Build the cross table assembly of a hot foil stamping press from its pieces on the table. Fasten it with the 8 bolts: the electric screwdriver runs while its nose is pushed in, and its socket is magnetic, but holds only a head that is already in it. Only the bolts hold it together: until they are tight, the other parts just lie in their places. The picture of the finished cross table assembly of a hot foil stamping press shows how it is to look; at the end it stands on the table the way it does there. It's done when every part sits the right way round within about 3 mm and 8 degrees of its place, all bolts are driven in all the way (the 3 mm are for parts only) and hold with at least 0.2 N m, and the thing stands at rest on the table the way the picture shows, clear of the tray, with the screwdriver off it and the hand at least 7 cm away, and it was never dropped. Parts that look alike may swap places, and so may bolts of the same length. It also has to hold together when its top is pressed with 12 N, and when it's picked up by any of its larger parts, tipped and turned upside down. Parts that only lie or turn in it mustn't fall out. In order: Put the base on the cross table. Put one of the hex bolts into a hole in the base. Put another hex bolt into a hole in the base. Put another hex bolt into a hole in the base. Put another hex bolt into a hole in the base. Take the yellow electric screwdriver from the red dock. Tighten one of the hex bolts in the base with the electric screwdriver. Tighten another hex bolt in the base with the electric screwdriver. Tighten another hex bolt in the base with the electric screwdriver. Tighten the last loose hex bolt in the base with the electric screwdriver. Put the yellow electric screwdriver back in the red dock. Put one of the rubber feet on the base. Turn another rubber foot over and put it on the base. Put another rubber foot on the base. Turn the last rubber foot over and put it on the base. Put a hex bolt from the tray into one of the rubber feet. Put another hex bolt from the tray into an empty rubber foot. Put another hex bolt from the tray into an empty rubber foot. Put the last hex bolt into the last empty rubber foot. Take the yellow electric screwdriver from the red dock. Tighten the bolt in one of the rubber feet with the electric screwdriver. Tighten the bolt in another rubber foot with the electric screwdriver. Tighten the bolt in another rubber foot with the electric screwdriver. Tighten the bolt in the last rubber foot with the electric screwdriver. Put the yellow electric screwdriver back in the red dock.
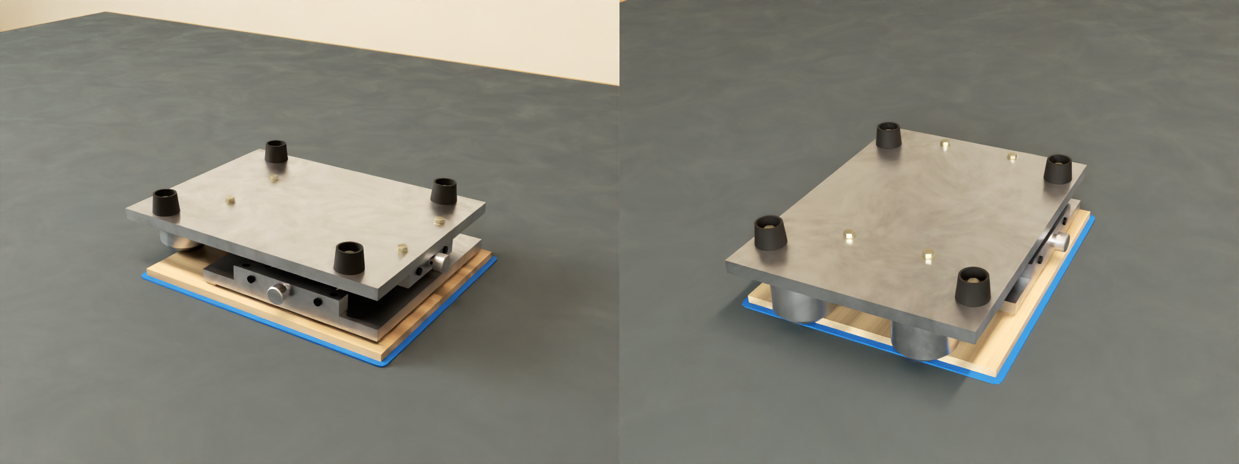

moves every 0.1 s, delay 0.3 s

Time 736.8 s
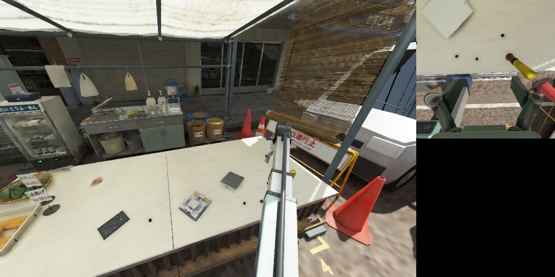C529 R607641429500600499595500531096e598591407 E483529

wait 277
R497502500501499499500
R491506500501497497500
R481513501503493493500
R468520501505489489500
R457528502507485485460
R448533501508482483460
R444536500509480481460
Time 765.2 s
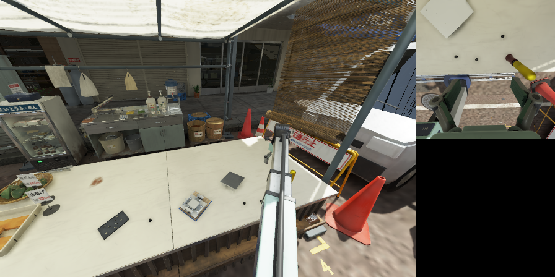C529 R604643429504600501593495535096e591594405 E483529

R444536500509480480460
R444537499509480480471
R444538500509480480500
R443539500509480481500
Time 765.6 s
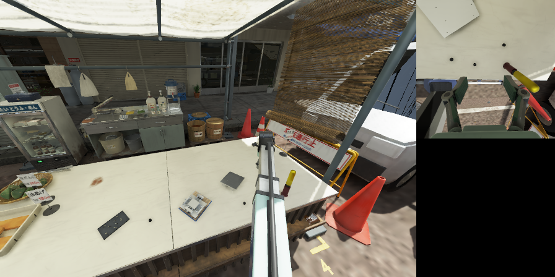C529 R588654429521597512583475551055e567606397 E483529

R443539501509479481500
R444539501509479481500
R444539501510479481500
R445539501510479481500
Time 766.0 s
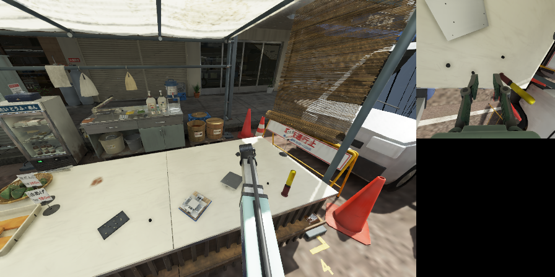C529 R570666429538588528562454563031e545621388 E483529

R446541501510480481500
R447543501509480480500
R447546501509480480500
R453544501508481483500
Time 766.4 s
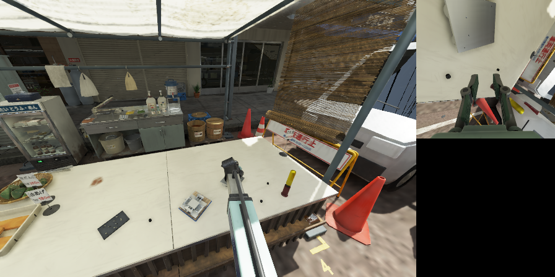C529 R551680430548574548532435569031e527638378 E483529

R463539500506484486500
R473533500505488490500
R482528500503491492500
R488522500502494495500
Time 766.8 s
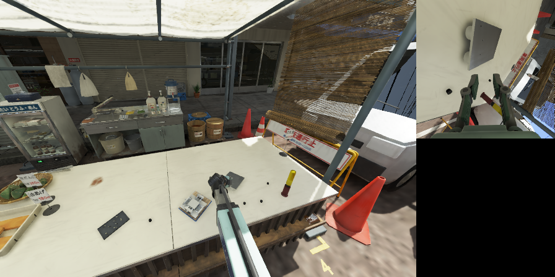C529 R536694430550558564504425566031e514656370 E483529

R494516500501496497500
hold
hold
hold
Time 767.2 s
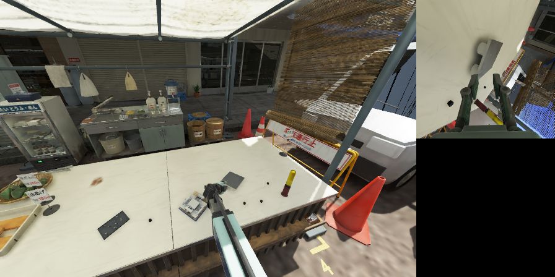C529 R531701430548553570493423563031e510665367 E483529

hold
hold
hold
hold
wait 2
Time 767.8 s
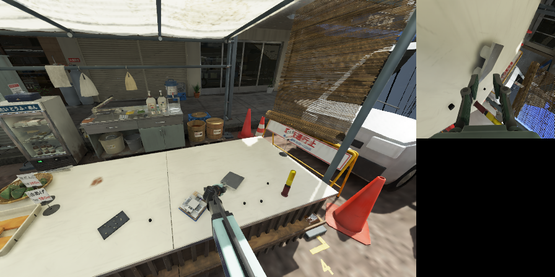C529 R531703430548552570492423563031e510666367 E483529

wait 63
R500501501502500500494
R501503502506502501500
R503506504512504503500
R504511506520507505500
R506515507527509507500
R506517509532510508500
R506516510531509508500
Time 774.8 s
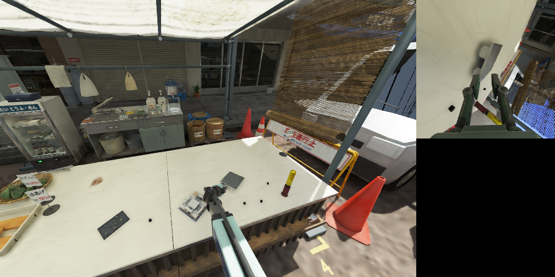C529 R531704430549548573495418557025e510670366 E483529

R506514511525507506500
R507511513518505504500
R510508514
R512505516
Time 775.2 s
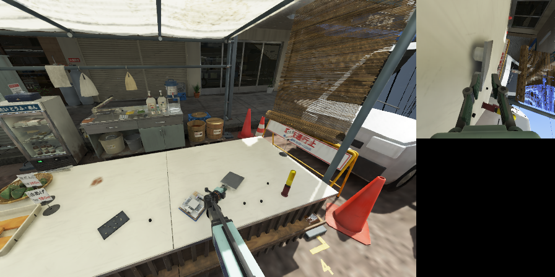C529 R533709433554527580506404528025e509684367 E483529

R513504517
R512504518
R512504518
R511504517
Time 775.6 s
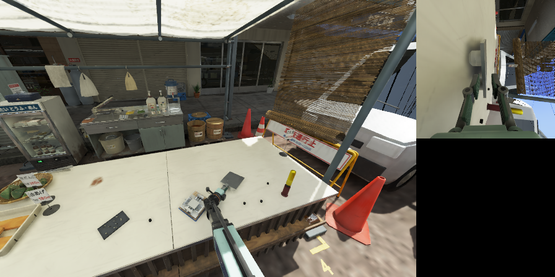C529 R537712438556519581510402517025e511689371 E483529

R510504514
R508503511
R506502508
R504501506500500501476
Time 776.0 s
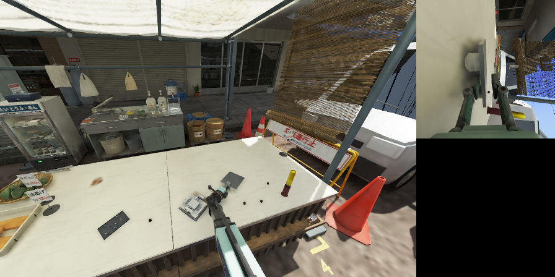C529 R540713443556519581510402517025e514691376 E483529

hold
hold
R500500500500500500500
hold
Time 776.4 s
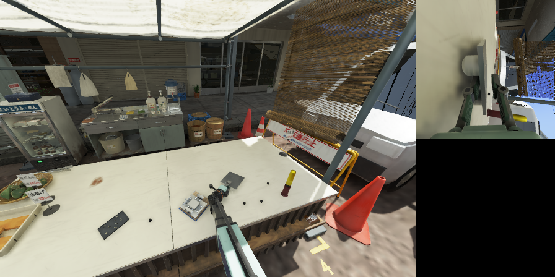C529 R542714446556520581510402517023e515691379 E483529

hold
hold
hold
hold
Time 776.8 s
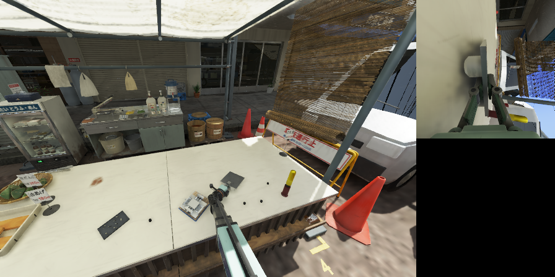C529 R542714446556520581510402517007e515691379 E483529

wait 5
R500496500
R500492500
R500483500
R498472501
R495459503
R492449505
R489443508503500498500
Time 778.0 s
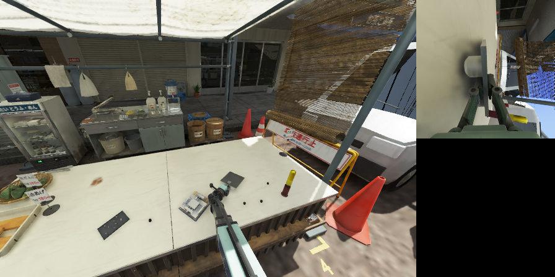C529 R542710446556521580511402518007e515687379 E483529

R487441511
R485440513
R484439515
R483443515
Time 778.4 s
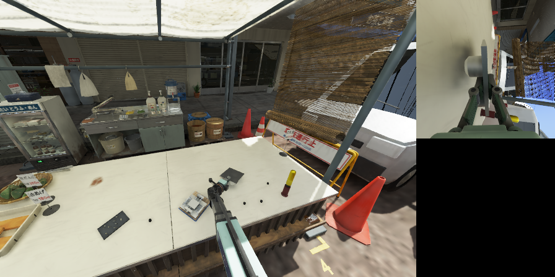C529 R539694448556521580511402518007e513674380 E483529

R482450514
R485463511
R488475508
R492485505
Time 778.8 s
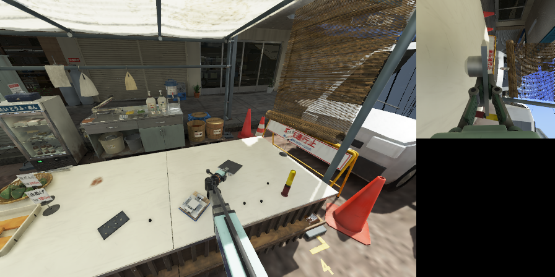C529 R534678453556521580511402518007e508659384 E483529

hold
R498496501
hold
hold
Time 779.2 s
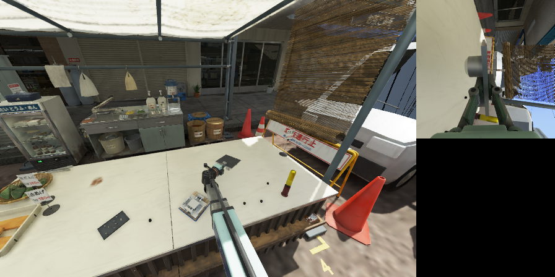C529 R531670455556520580511402517007e506655386 E483529

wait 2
B500497500
B500491500
B500482500
B500473500
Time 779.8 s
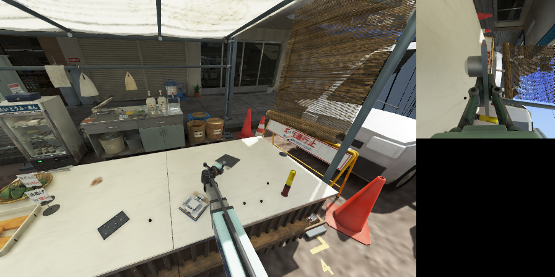C529 R531670456556520581510402517007e506654386 E483529

B500465500
B500457500
B500450500
B500444500
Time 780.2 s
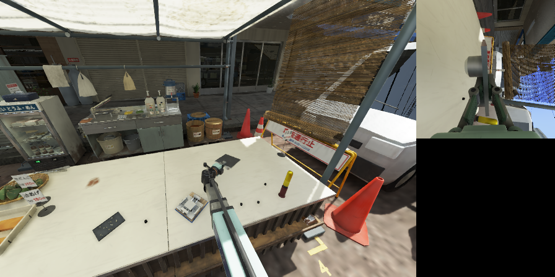C529 R535671455557520580511402517007e509655386 E483529

B500439500
B500434501
B500430501
B500428500
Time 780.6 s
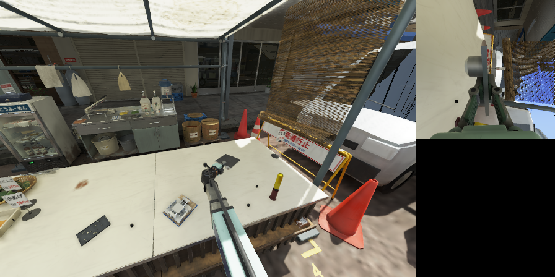C529 R536669460557520580511402517007e510653391 E483529

B500427500
B500426500
B500427500
B500428500
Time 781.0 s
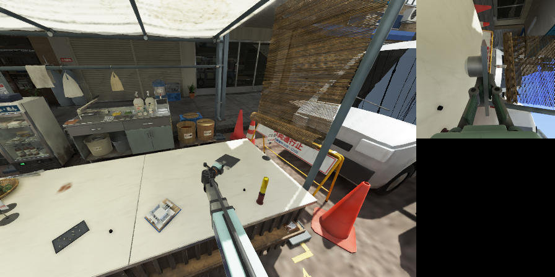C529 R543668460557520580511402517007e513652390 E483529

B500431500
B500435501
B500440500
B499446500
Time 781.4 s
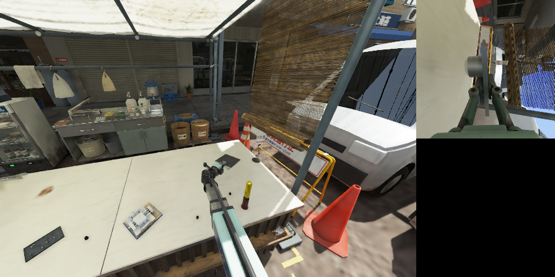C529 R540670456557520580511402517007e510654386 E483529

B499452500
B500459501
B501467500
B500475500
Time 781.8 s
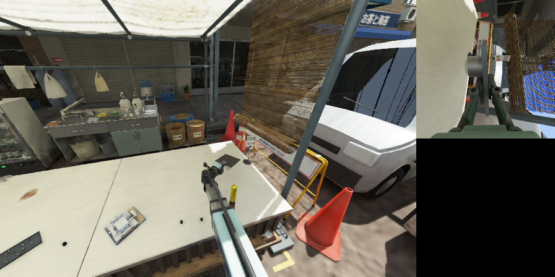C529 R537666456556520580511402517007e509650387 E483529

B499483500
hold
hold
hold
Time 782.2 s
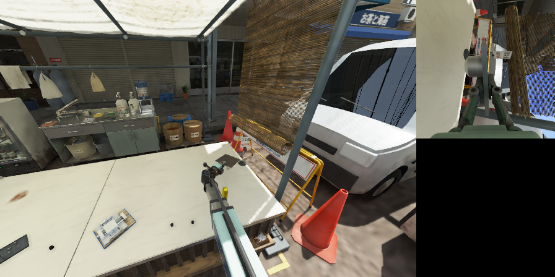C529 R532670455557520580511402517007e505655386 E483529

hold
hold
hold
hold
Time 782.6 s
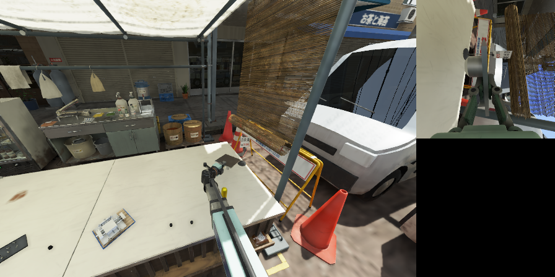C529 R529665458555520581510402517007e505650388 E483529

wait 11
E501501
E516515
E542539
E568564
E579573
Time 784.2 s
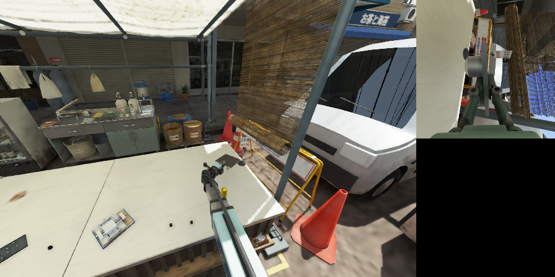C529 R529666458555520581510402517007e504650388 E483529

E566561
hold
hold
hold
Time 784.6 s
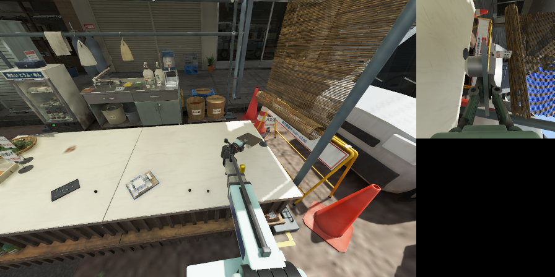C538 R566665446570520569514402515007e529649383 E500545

hold
hold
hold
hold
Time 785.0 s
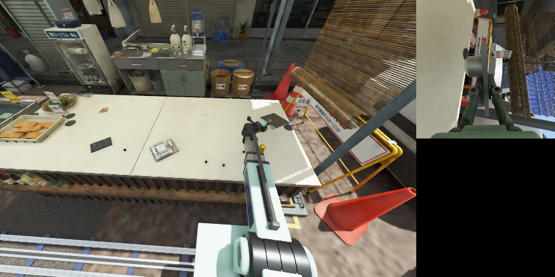C548 R605662433581520555516402512007e557647377 E503548

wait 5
R497499500501499499500
R491500500501496499500
R481501500500491498500
R471502499500485498500
R461503498499481498500
R455504497499478499500
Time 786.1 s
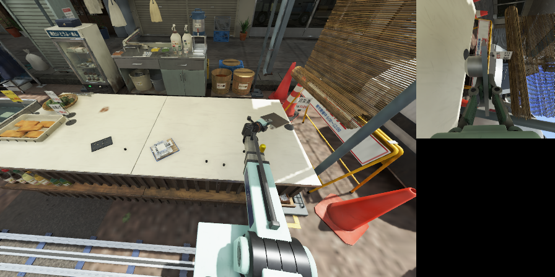C548 R604663433579520558516402513007e557647375 E503548

R450505497499476499500
R447505498499475499500
R448505498500476498500
R454504499500479498500
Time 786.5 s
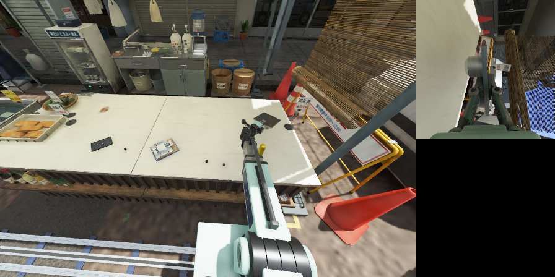C548 R589665432561522576511402519007e553647366 E503548

R460503499500482499500
R461504500500482499500
R456504500500480500500
R449505500500477499500
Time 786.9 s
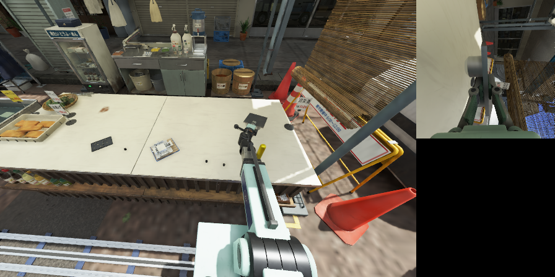C548 R576666432544522587506403522007e550648358 E503548

R446505499500476500500
R444504498500475500500
R444502497501475500500
R444501497501475500500
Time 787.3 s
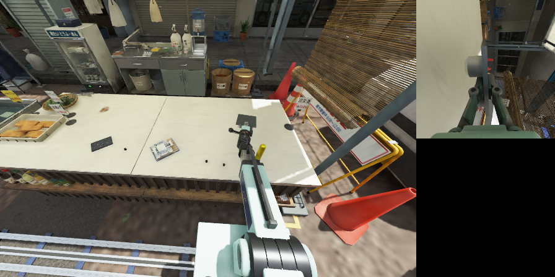C548 R559669432519524595500403524007e548650354 E503548

R445500498501475500500
R445499499502475500500
R446500500502475500500
R447502499501475501500
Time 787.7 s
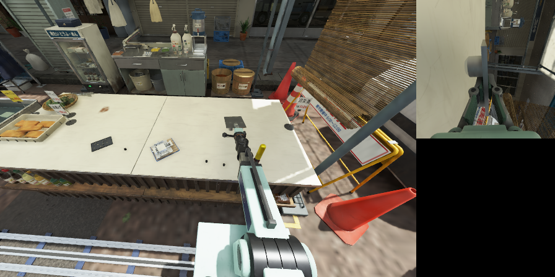C548 R544672431495525597494403525007e546651352 E503548

R447503497501475501500
R447503496501475501500
R447504495502475502500
R447505495502475502500
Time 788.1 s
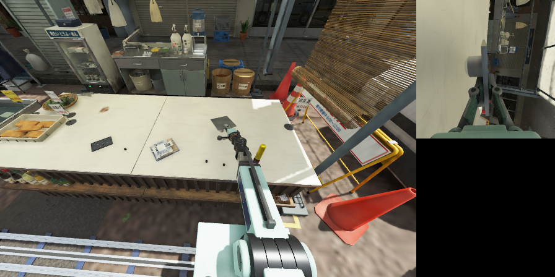C548 R527673431469525592488403523007e545652355 E503548

R448506495502475503500
R448506495502474503500
R449506495502474503500
R450506496502475503500
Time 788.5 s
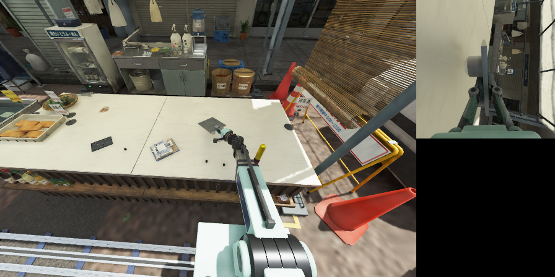C548 R510675429444525579483403518007e542655361 E503548

R450505496502475503500
R450505496502475503500
R451505497502475504500
R452505497502475504500
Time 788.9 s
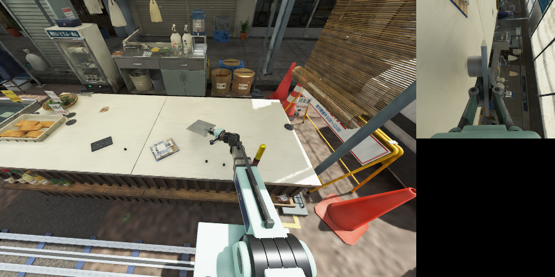C548 R495678428424523561481403513007e538658370 E503548

R452505498501475504500
R451505497501475504500
R453506497501475504500
R454506496501475505500
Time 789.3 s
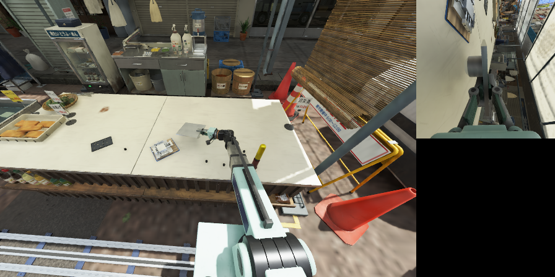C548 R477680427408520534480402506007e532662383 E503548

R456507496501475505500
R456508496500475505500
R457508496500475505500
R458509496500476505500
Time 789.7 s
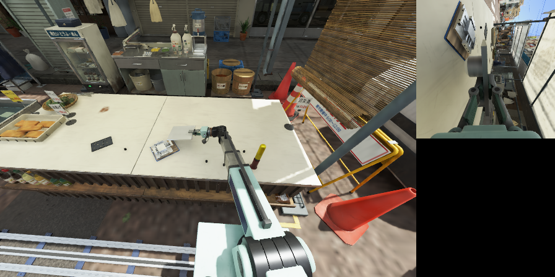C548 R464683426402518510482402501007e522666397 E503548

R458509496500476505500
R460509496499476505500
R460510496499475505500
R463513497498476505500
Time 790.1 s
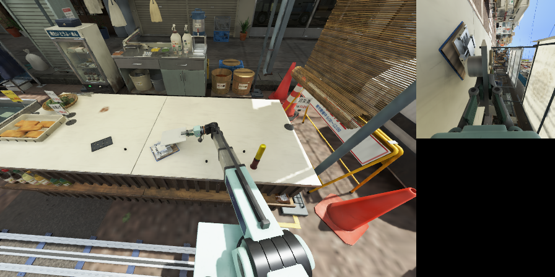C548 R451686425402514483486401496007e510671411 E503548

R466515497498477505500
R472518497497481505500
R480519497498486504500
R487517498498491503500
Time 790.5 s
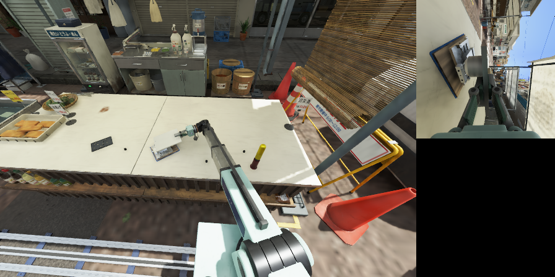C548 R437691424411510454492400495007e495677425 E503548

R493513499
R497508500
R499504500498499502500
R500501500498500503500
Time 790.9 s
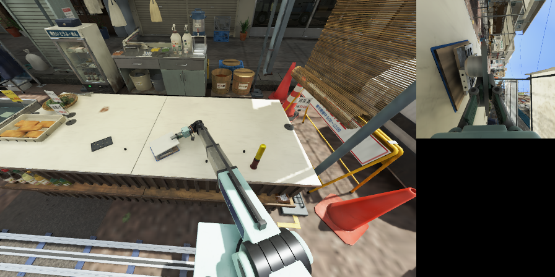C548 R433696424416507446494400495007e487684432 E503548

hold
R500499500498500503500
hold
hold
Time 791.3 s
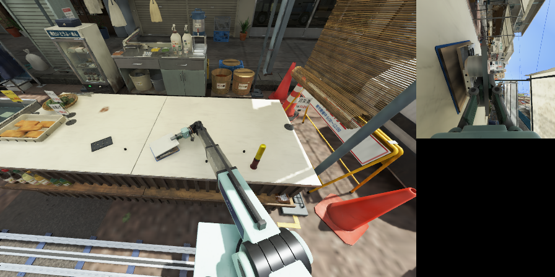C548 R432697424417506445495400496007e486686432 E503548

R500498500499500502500
hold
hold
hold
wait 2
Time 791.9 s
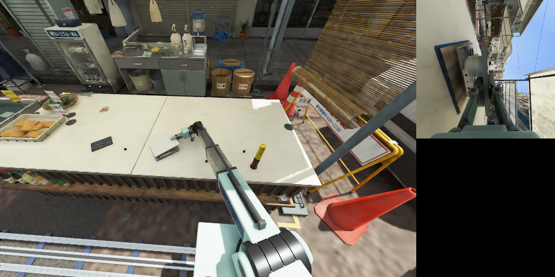C548 R432697424417505445496400497007e486687432 E503548

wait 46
R501500500
R501501501
R501504503
R500506505
R500508505
R500508504
R500507502
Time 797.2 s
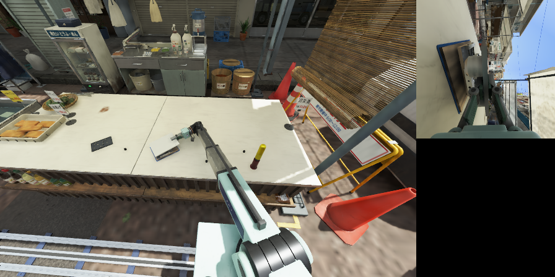C548 R432699425417505445496400497007e486688433 E503548

R500506501
R500505500
R501504500
hold
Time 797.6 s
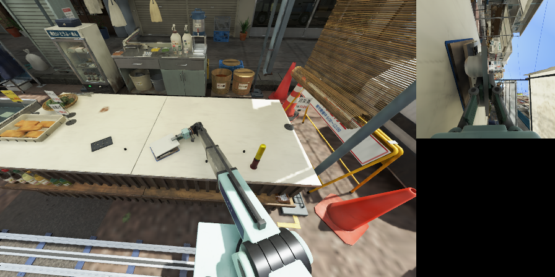C548 R432702426417505445496400497007e486690434 E503548

R500502500
hold
hold
hold
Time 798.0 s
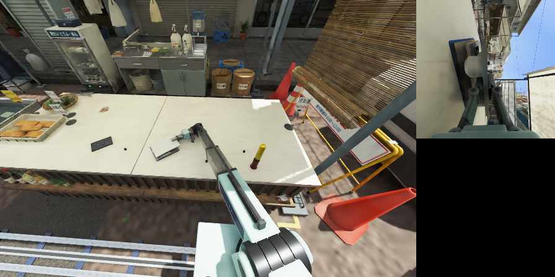C548 R432703426416503445498400497007e486692434 E503548

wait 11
R500498499
R501497499
R501496499500501500500
R502498499
R502499499
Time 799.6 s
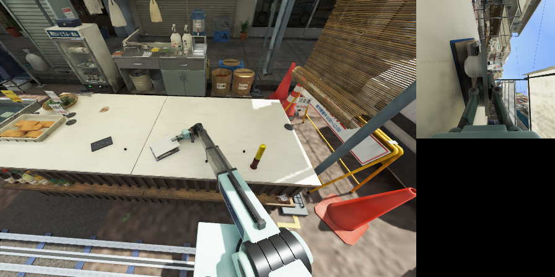C548 R432703426416504445498400497007e486692434 E503548

R502501499
R501502500
hold
hold
